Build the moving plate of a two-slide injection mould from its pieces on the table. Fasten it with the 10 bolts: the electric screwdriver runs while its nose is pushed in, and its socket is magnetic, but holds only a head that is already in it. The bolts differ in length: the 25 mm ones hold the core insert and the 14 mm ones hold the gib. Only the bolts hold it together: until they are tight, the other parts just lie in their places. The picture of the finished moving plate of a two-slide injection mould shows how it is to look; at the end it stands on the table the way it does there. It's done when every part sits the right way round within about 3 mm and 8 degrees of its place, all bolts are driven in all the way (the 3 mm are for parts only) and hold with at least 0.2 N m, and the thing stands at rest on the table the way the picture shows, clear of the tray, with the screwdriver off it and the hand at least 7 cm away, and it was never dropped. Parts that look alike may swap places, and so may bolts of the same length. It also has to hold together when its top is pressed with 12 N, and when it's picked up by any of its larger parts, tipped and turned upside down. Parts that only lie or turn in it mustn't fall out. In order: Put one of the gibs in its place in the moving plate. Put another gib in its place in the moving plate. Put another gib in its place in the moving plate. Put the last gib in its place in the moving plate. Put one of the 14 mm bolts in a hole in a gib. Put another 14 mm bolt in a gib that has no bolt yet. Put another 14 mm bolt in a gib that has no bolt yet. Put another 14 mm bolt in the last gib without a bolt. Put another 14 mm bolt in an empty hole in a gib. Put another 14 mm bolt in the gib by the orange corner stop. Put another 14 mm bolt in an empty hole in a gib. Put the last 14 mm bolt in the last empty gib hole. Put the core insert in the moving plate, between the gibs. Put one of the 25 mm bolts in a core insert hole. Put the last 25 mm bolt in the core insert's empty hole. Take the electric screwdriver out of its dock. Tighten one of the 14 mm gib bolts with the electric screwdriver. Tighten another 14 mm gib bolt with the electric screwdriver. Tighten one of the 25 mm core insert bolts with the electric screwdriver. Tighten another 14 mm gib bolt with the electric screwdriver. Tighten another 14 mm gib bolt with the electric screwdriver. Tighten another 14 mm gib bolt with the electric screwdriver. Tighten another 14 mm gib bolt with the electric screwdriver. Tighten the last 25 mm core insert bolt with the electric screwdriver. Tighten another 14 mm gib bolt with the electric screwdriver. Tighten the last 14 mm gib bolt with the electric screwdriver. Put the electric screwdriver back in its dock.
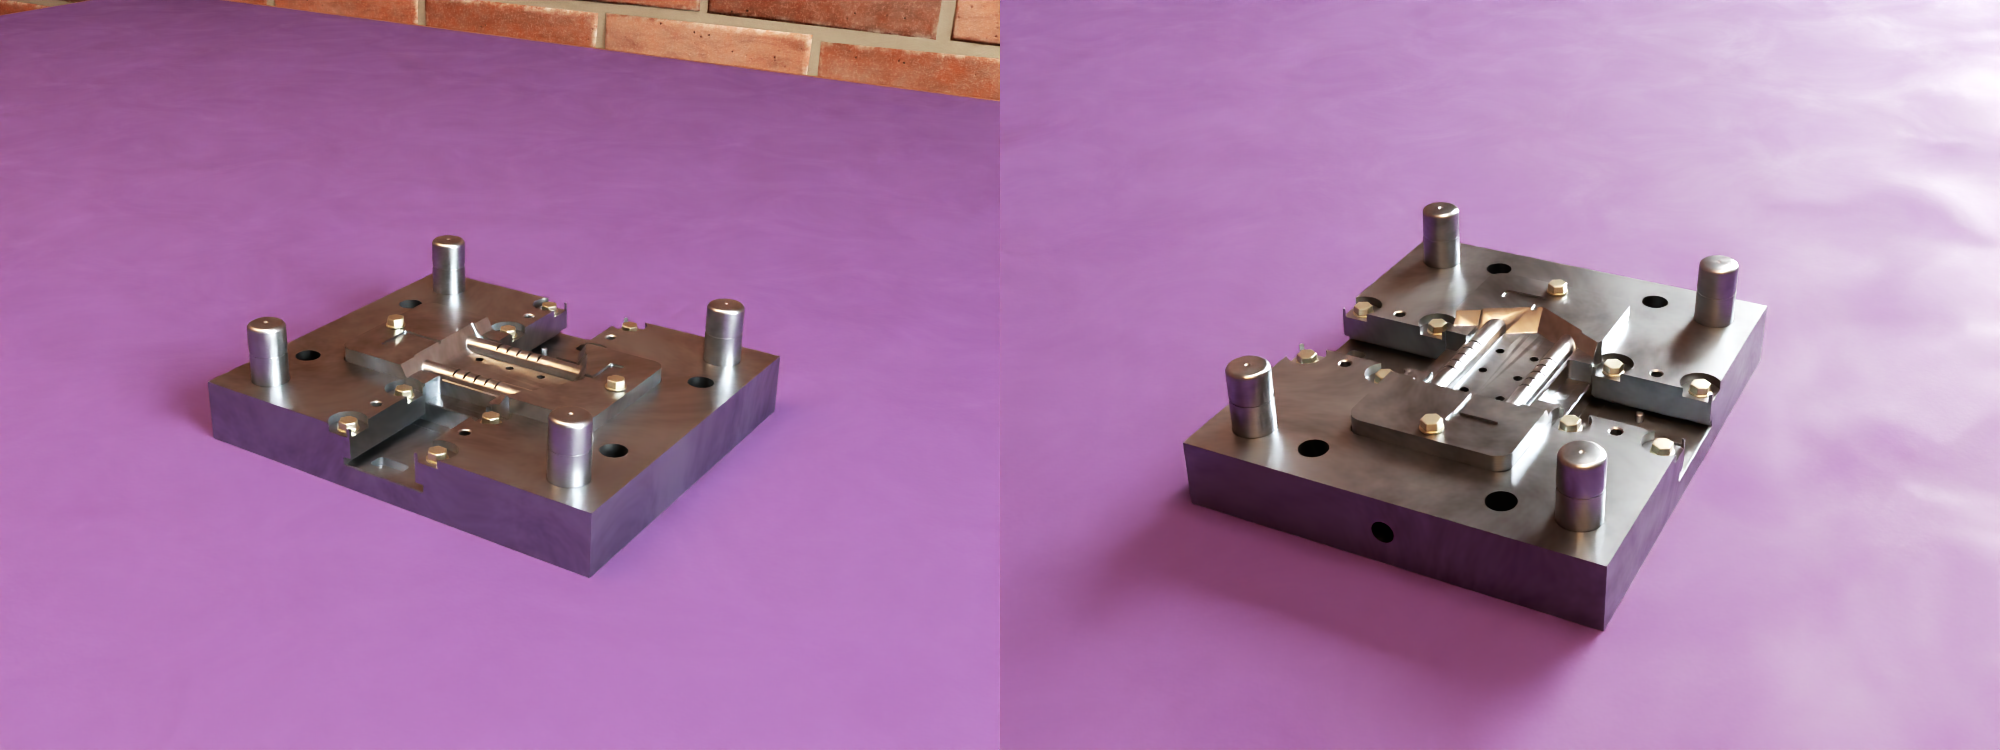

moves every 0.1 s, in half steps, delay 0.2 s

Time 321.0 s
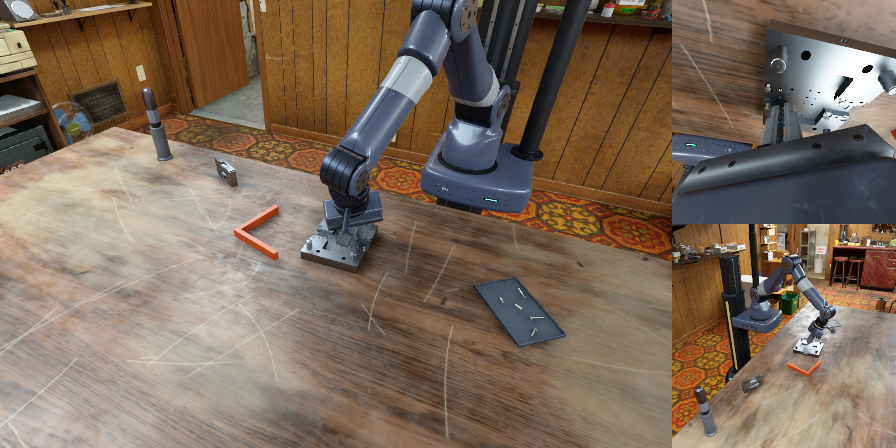C537 R514633415517589542402521493006e548525441

R500502500520500493500
hold
hold
hold
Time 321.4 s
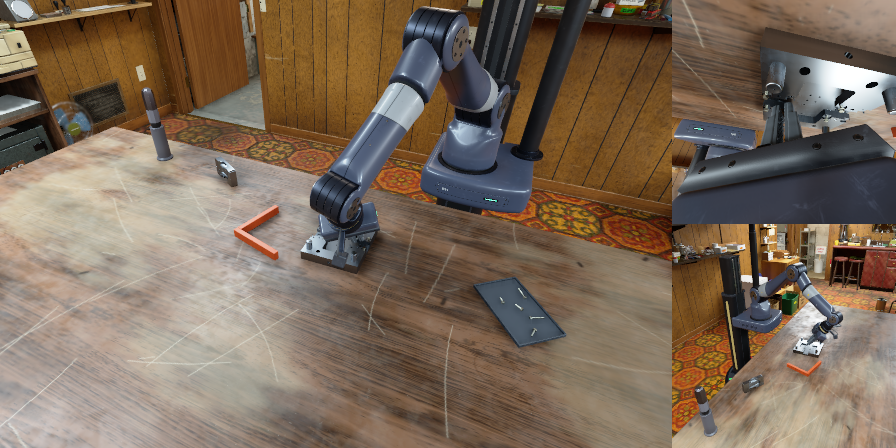C537 R514634415522580556404528498006e545536435

hold
hold
hold
hold
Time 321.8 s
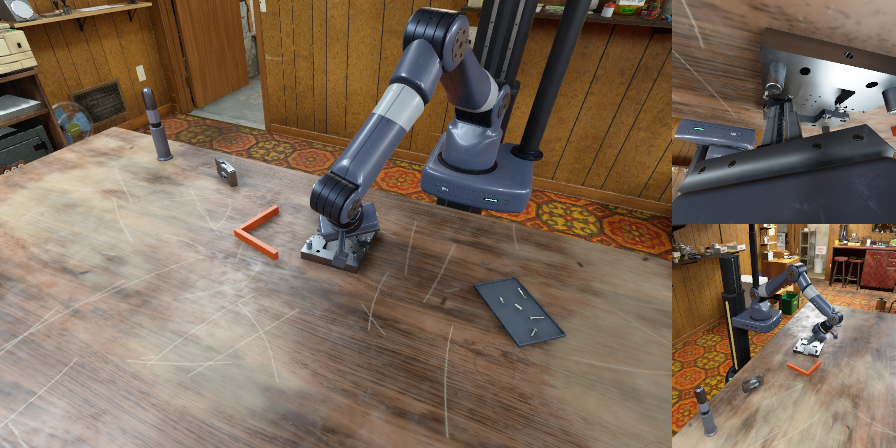C537 R514634415522580556404528498006e544536435

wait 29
R502500502500500500514
R502500502500500500507
hold
R500498502
hold
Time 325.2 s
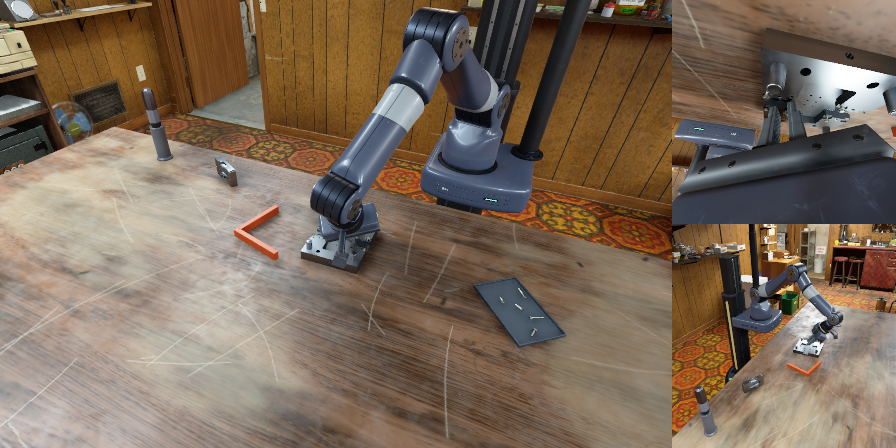C537 R514634415522580556404528498013e545536434

hold
hold
R500492502
R502486500
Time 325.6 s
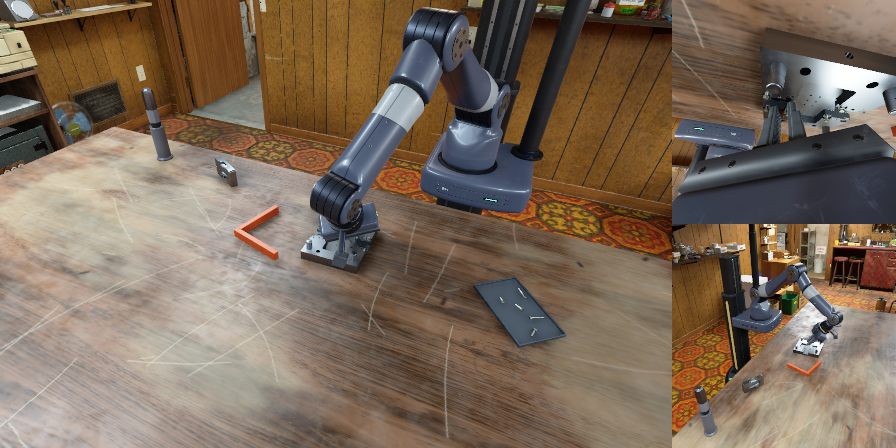C537 R514634415522580556404528498013e544536434

R508476496496502502500
R515468487492504504500
R527466479486508507500
R539468468480512511500
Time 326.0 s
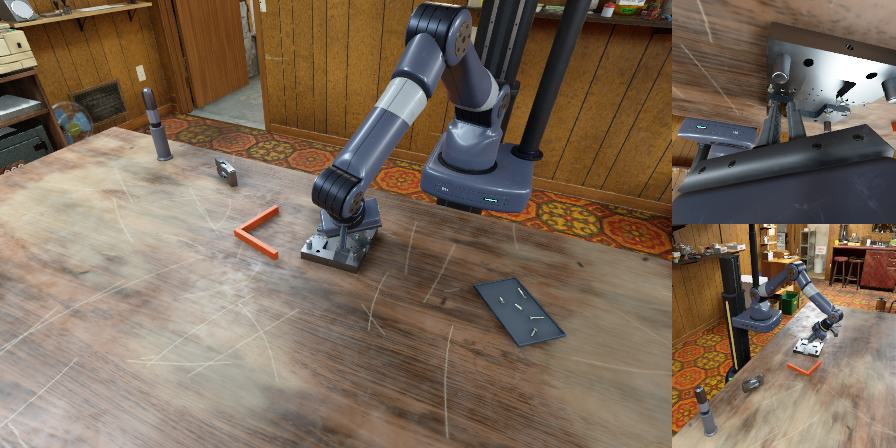C537 R515630414521581554404527498013e546534435

R550472460477516513500
R558478455475518515500
R558484455473518515500
R558484457471518515500
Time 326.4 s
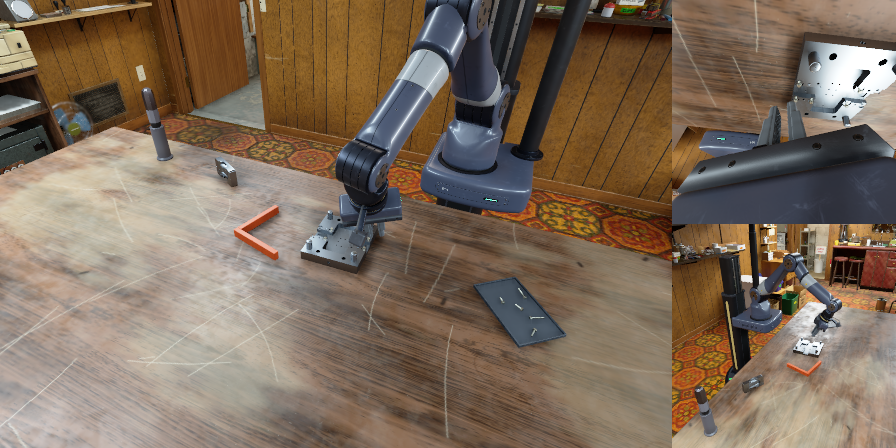C537 R524624407519590539402519504013e553524439

R556488455471518515500
R556490453471518515500
R556494453471518515500
R556494455471518515500
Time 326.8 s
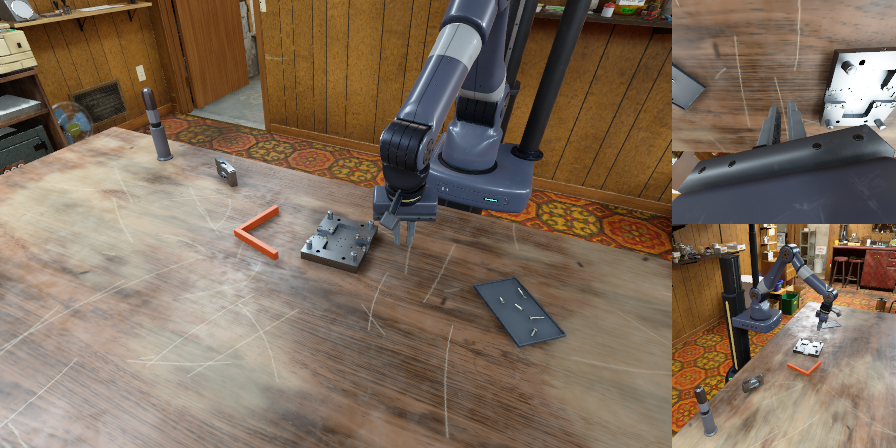C537 R537621397511598517401509515013e563514444

R556498457473518515500
R558500457473518515500
R556502457471516515500
R554502457471516515500
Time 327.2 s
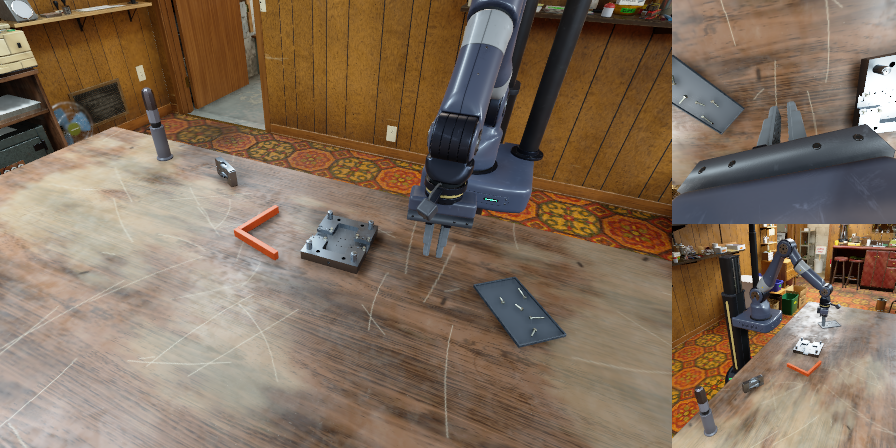C537 R550621387500600495404501527013e573507448

R552502460475516515500
R546502462477516513500
R542504466479514513500
R539504470480512511500
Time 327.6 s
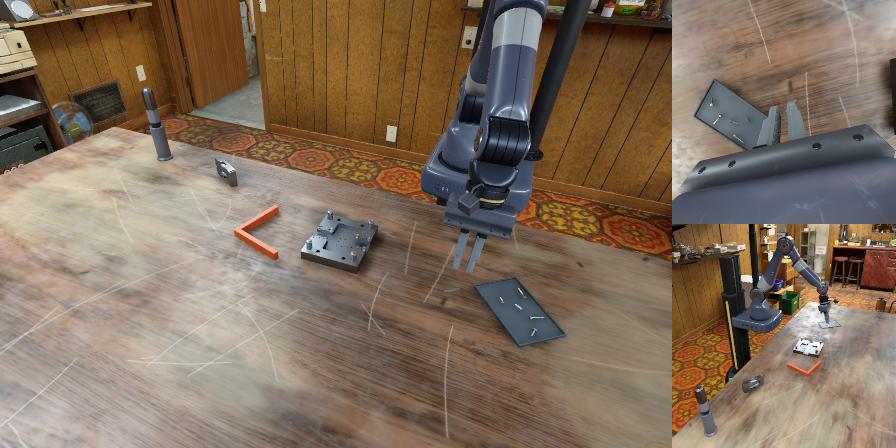C537 R562622377487596476408497539013e582505449

R535506474482510509500
R529506477484510509500
R527506481486510507500
R527504481486508507500
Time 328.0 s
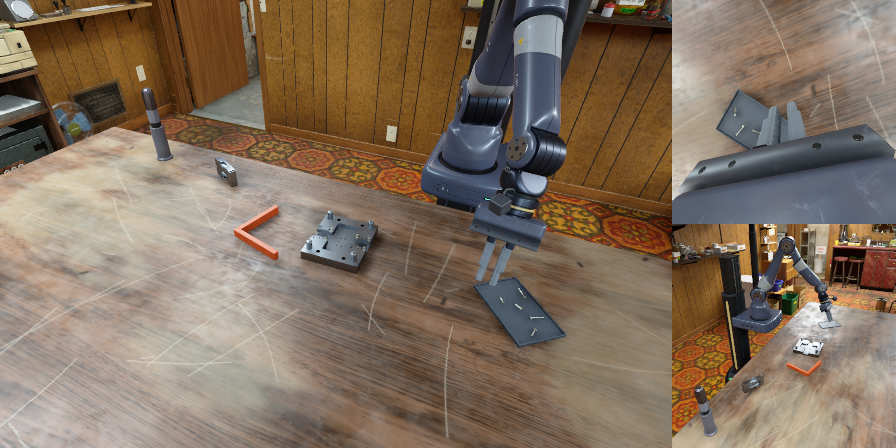C537 R570623371476590464412496547013e589505447

R525504481486508507500
R525506481486508507500
R525508481486508507500
R527508479484510509500
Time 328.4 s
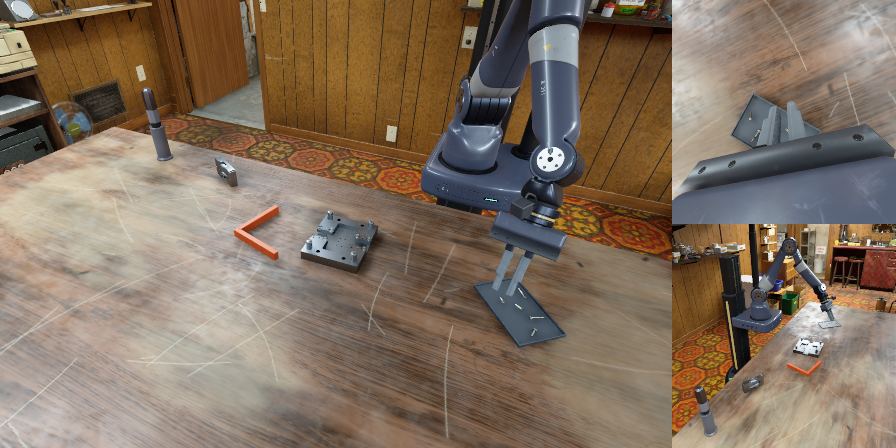C537 R576624366469585457415496553013e593507444

R529508475482510509500
R531512475482510509500
R531518475482512509500
R531522475484510509500
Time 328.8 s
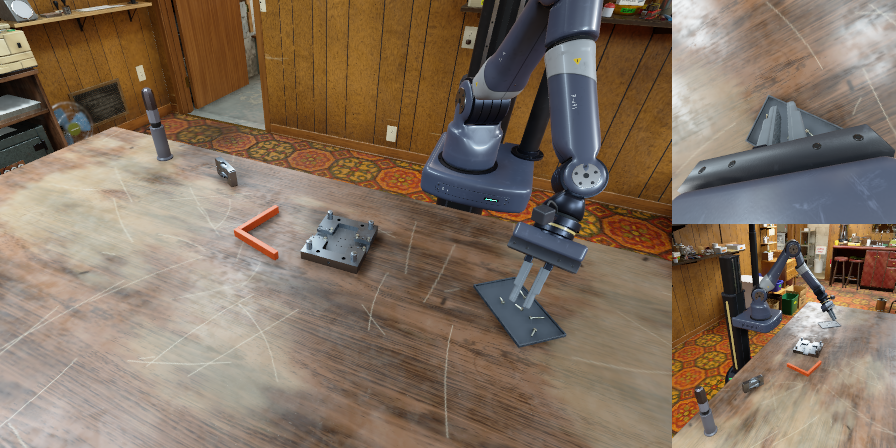C537 R582627361461577450419497559013e599511439

R525524481486508507500
R516522489490506504500
R506516498
R500510502
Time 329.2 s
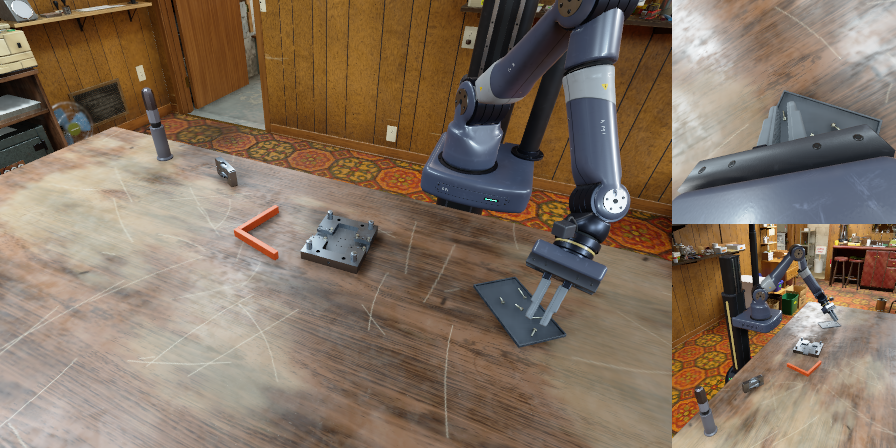C537 R588632356453569445424500565013e607518432

R500504502
hold
hold
hold
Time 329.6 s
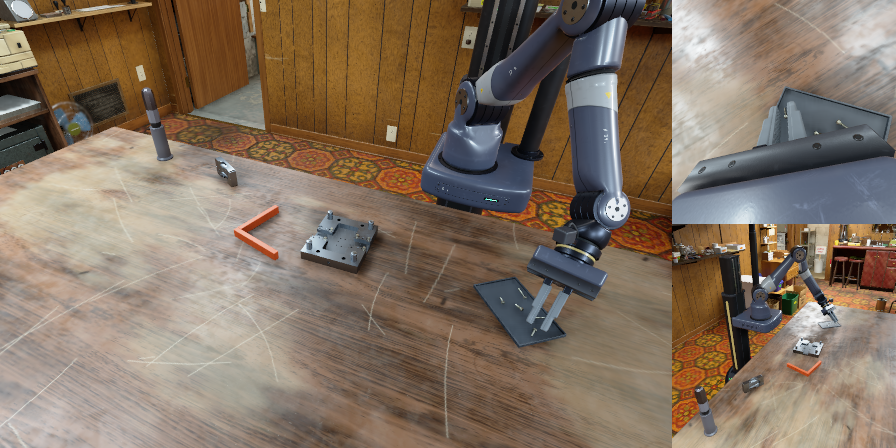C537 R589634356452568445424500565013e608520430

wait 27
R498500502
R498504502
R498508502
R498510500
R498508500
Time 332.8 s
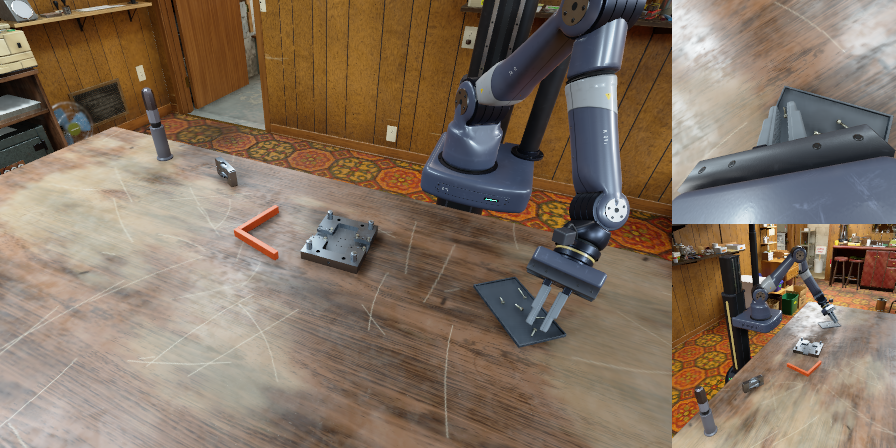C537 R589635356452569445424500565013e608521429

hold
R500500502
R500498502500500500487
hold
